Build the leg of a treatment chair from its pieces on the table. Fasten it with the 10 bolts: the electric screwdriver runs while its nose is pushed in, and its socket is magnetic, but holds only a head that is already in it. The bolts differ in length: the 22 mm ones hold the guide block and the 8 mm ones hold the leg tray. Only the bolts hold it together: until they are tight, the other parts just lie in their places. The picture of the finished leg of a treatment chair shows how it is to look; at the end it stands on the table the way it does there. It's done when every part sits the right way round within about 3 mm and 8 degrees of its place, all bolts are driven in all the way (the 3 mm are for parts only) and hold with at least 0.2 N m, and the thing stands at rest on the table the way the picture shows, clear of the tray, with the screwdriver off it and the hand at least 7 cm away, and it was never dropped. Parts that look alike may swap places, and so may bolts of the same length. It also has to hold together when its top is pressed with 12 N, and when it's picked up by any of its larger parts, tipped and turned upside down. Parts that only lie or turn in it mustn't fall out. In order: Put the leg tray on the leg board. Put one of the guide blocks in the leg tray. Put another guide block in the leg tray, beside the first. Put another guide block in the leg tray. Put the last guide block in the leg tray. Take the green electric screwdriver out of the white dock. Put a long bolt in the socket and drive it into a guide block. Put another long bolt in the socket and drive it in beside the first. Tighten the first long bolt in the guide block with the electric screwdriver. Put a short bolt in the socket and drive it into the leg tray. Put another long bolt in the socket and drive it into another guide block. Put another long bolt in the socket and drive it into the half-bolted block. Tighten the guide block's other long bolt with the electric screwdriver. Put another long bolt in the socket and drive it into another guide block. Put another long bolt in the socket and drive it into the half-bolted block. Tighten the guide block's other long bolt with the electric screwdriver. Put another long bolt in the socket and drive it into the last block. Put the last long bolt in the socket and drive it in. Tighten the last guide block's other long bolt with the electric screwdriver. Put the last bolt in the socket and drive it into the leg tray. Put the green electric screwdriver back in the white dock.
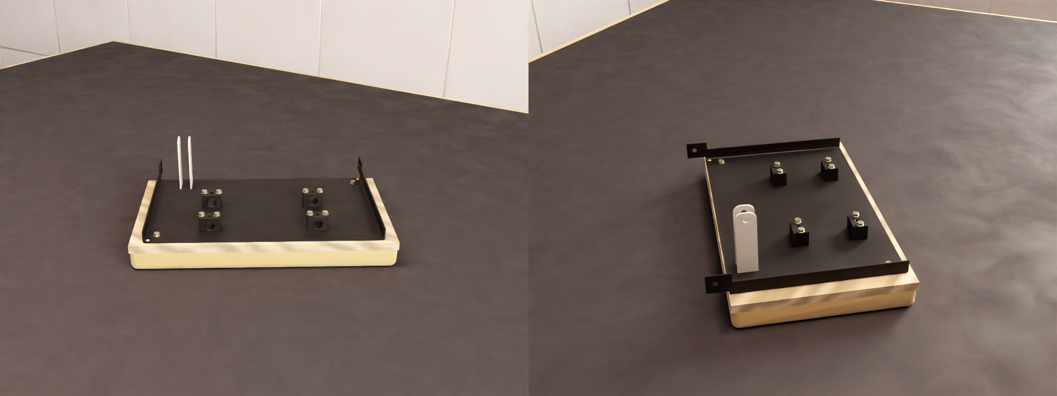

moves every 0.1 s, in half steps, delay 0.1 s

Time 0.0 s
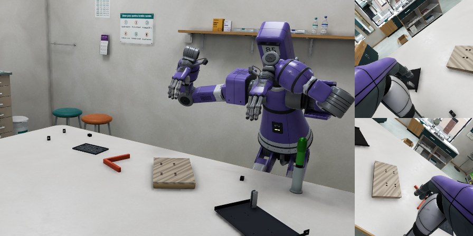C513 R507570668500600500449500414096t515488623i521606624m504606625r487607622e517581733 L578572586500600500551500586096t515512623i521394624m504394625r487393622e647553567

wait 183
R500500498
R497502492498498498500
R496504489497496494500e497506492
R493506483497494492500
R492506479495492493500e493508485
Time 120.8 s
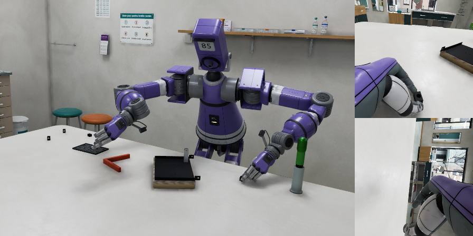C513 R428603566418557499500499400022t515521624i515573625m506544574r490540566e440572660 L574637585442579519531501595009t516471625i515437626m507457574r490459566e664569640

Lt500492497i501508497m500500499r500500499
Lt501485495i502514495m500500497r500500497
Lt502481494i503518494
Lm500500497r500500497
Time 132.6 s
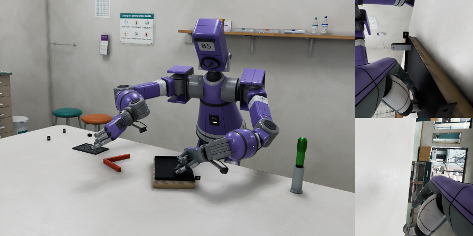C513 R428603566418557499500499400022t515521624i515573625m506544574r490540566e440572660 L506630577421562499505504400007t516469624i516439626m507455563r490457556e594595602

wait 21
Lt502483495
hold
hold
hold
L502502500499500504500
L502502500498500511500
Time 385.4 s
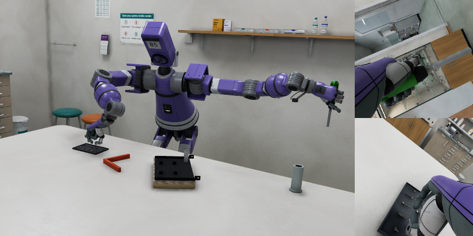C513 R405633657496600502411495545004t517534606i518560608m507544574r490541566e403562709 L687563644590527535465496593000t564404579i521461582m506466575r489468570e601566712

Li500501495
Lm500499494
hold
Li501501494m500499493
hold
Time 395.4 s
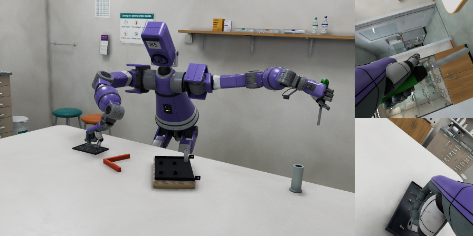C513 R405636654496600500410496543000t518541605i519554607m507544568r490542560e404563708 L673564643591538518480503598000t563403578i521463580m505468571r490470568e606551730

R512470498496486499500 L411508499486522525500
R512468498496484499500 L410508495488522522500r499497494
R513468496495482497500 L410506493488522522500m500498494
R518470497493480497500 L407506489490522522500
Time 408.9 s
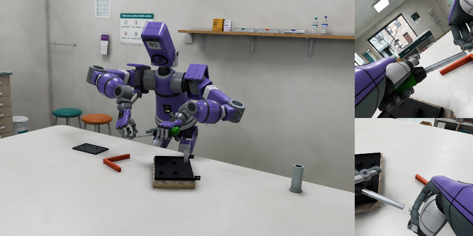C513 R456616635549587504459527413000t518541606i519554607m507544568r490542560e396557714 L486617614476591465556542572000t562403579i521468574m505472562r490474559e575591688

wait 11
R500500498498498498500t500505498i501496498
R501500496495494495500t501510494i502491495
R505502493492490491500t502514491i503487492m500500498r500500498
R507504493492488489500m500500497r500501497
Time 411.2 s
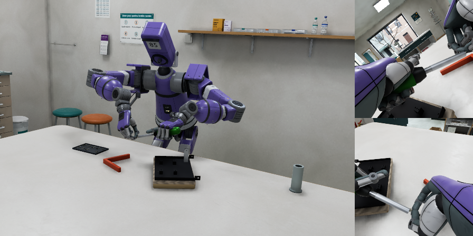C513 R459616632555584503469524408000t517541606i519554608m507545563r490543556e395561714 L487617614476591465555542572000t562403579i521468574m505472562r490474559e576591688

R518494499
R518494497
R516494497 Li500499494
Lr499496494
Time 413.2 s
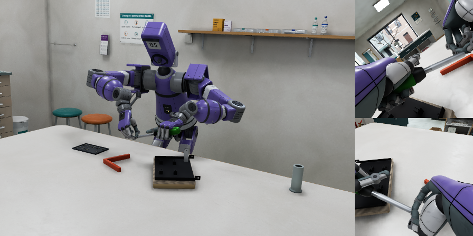C513 R460616632555583502469523408000t518541606i519554608m507545563r490543556e395561714 L487617614476591465555542572000t563403579i521468573m505472562r489475558e575591688

Rt500498500i500502500
Rt500497500i500503500
Rt500495500i499505500m500500501
Rt500493500i498508500m500499505r500498504
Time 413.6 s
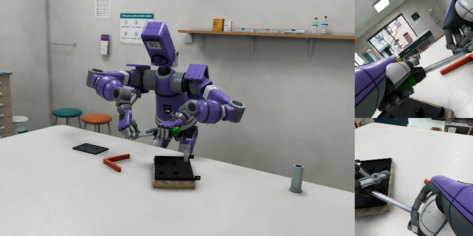C513 R460616632555583502469523408000t517539606i519556607m507545563r490543556e395561714 L487617614476591465555542572000t563403579i521468573m505472562r489475558e575591688

Rt500494501m500499506r500497506
Ri499503500m499500506r500497507
Rm499500506r500499506
R498500500i500499500m500499505
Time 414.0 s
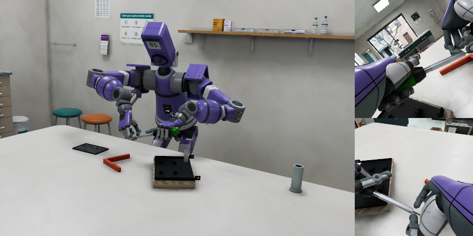C513 R460616632555583503469523408006t517532607i518563608m506544570r490540563e395561714 L486617614476591465556542572000t563403579i521468573m505472562r489475558e575591688

R494498501m500500502
R490494500m500500502r500500501
R486488500
R488486500
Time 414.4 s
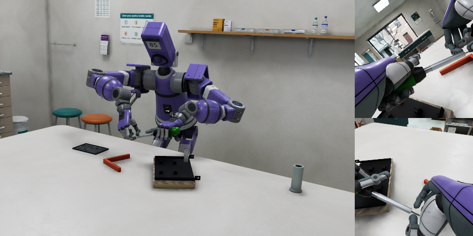C513 R459615632555583502469523408006t517532607i518562608m506544574r490540566e394561715 L486617614476591465556542572000t563403579i521468573m505472562r489475558e575591688

R490490502
R494494501
hold
hold
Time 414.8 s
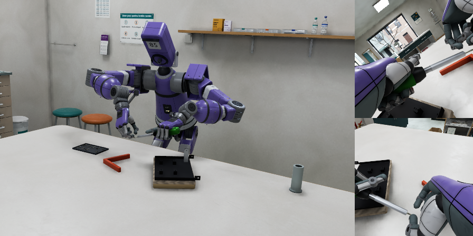C513 R457613633555583503469523408006t517532607i518562608m506544574r490540566e393560715 L486617614476591465556542572000t563403579i521468573m505472562r489475558e575591688

hold
hold
hold
hold
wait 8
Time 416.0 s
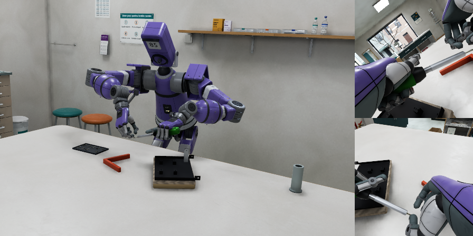C513 R457613633555583503469523408006t517532607i518562608m506544574r490540566e393560715 L486617614476591465556542572000t563403579i521468573m505472562r489475558e575591688

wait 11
R496498501500496502500 L504496499
R488496502499492504500 L508494499
R471496507496482511500 L513480494500500498500
R452498514493468519500 L521464490499502494500
R432502520488456526500e468496526 L528440485496502487500
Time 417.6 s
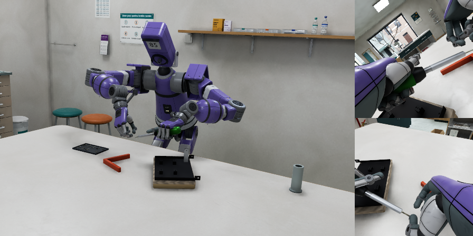C513 R453613634550586506476520405006t517532607i518562608m506544574r490540566e391560717 L488614613477591465556542572000t563403579i521468573m505472562r489475558e576589688

R419510524485448529500 L533424478490502477500
R407514528481444530500 L537414469486504466500e495448483
R406518530480446528500 L542418462482506456500
R406522530478446526500 L544424458477506449500
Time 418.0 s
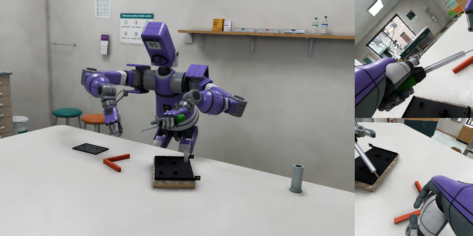C513 R435615639528596509509507401006t517532607i518562608m506544574r490540566e382562726 L496600607493590458565536567000t563403579i521468573m505472562r489475558e576579684

R410532532475448522500 L542440458474506444500
R412542529473450521500 L536452459471508440500
R418552528474454517500e466538550 L530468464471508440500
R435554523480462514500 L521486470470508442500
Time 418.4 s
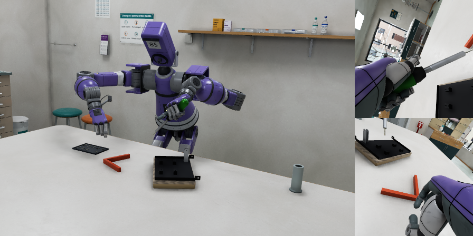C513 R416623645510599499543495410006t517532607i518562608m506544574r490540566e373569737 L505588598524577441580519557000t563403579i521468573m505472562r489475558e572574681

R454550516485474509500 L516500473470506444500
R473540511492484503500 L508516478471506448500
R487526504496494501500 L504526485474506454500
R496512501 L501532492480506467500i501500495e498512498
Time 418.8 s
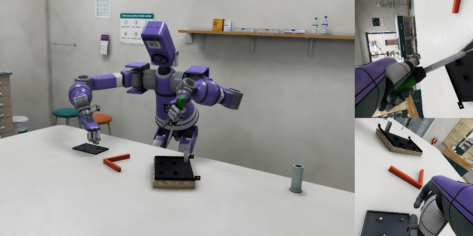C513 R407632648507599492558489419006t517532607i518562608m506544574r490540566e371575741 L509588592545549426586499552000t563403579i521468573m505472562r490475558e569575680

L503536495488504478500
L504526497494502489500
L502516498
hold
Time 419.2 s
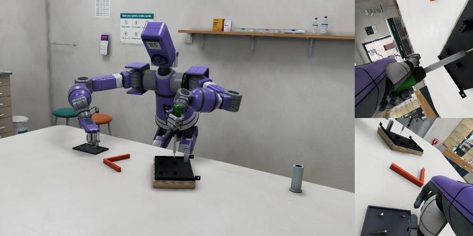C513 R407633648506599491558489419006t517532607i518562608m506544574r490540566e371576741 L510593591550535421586490550000t563403579i521468573m505472562r490475558e569577680

L500502500
hold
hold
hold
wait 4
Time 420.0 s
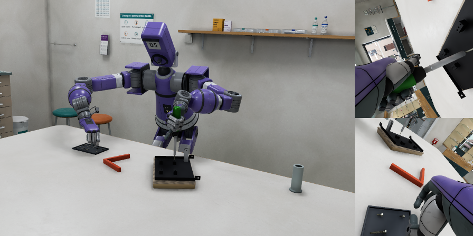C513 R407633648506599491558489419006t517532607i518562608m506544574r490540566e371576741 L510594591550535421586491550000t563403579i521468573m505472562r490475558e569577680

hold
hold
hold
hold
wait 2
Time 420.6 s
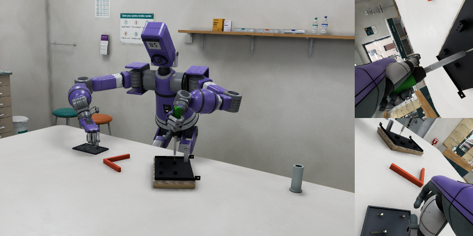C513 R407633648506599491558489419006t517532607i518562608m506544574r490540566e371576741 L510594591550535421586491550000t563403579i521468573m505472562r490475558e569577680

hold
hold
hold
hold
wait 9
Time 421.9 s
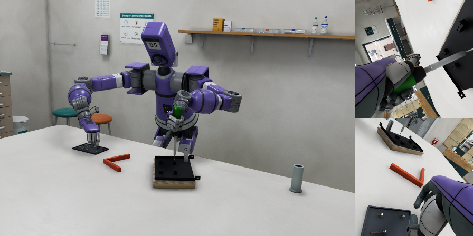C513 R407633648506599491558489419006t517532607i518562608m506544574r490540566e371576741 L510594591550535421586491550000t563403579i521468573m505472562r490475558e569577680

hold
hold
hold
hold
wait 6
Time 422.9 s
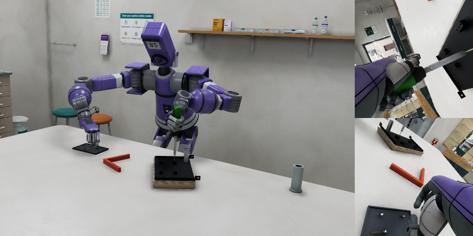C513 R407633648506599491558489419006t517532607i518562608m506544574r490540566e371576741 L510594591550535421586491550000t563403579i521468573m505472562r490475558e569577680

hold
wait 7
L502502500
L502504500
L502506502
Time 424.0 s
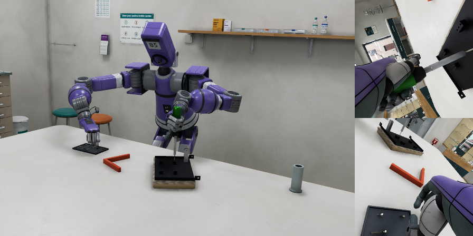C513 R407633648506599491558489419006t517532607i518562608m506544574r490540566e371576741 L510594591550535421586491550000t563403579i521468573m505472562r490475558e569577680

L500506502
L500508502
L498508500
L498508500
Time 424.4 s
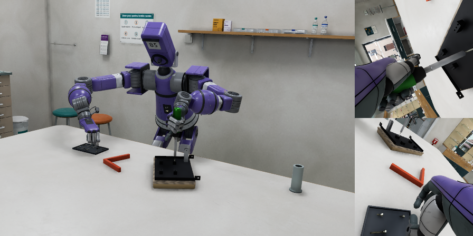C513 R407633648506599491558489419006t517532607i518562608m506544574r490540566e371576741 L510596591550535421586491550000t563403579i521468573m505472562r490475558e570578680

L498512500
L502492500
hold
hold
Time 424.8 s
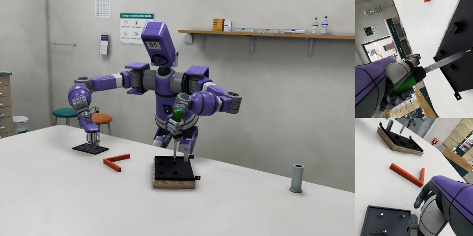C513 R407633648506599491558489419006t517532607i518562608m506544574r490540566e371576741 L510596591550535421586491550000t563403579i521469573m505472562r490475558e570578680

hold
hold
hold
hold
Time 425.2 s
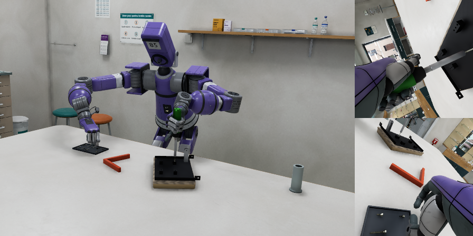C513 R407633648506599491558489419006t517532607i518562608m506544574r490540566e371576741 L510596591550535421586491550000t563403579i521469573m505472562r490475558e570578680

hold
hold
hold
hold
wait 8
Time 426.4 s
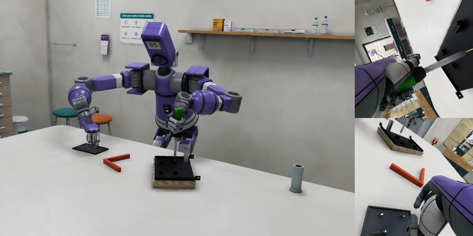C513 R407633648506599491558489419006t517532607i518562608m506544574r490540566e371576741 L510596591550535421586491550000t563403579i521469573m505472562r490475558e570578680

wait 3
L498500500
L498502500
L498506500
L500508500
L500510500
